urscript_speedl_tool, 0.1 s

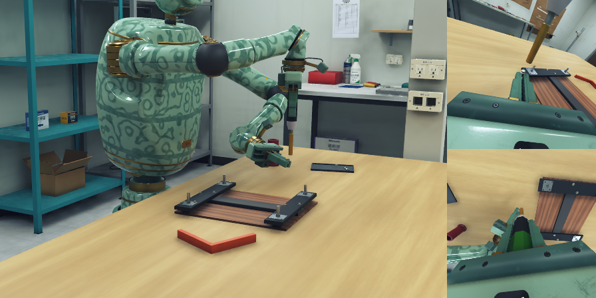R 206 258 1842, 0 100 0, -11 0 -99, 30. L 194 416 1861, 62 18 -77, -76 -12 -64, 3. Base. Camera 502, 0 20 98, 100 -2 0

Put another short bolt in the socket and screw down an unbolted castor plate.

speedl(in_tool([0.000, 0.000, 0.000, 0.00, 0.00, 0.00]), a=5) # right
rq_move(254) # right
speedl(in_tool([0.010, 0.033, 0.015, -0.06, 0.11, 0.38]), a=5) # left
rq_move(249) # left
set_base([0.000, 0.000, 0.00])
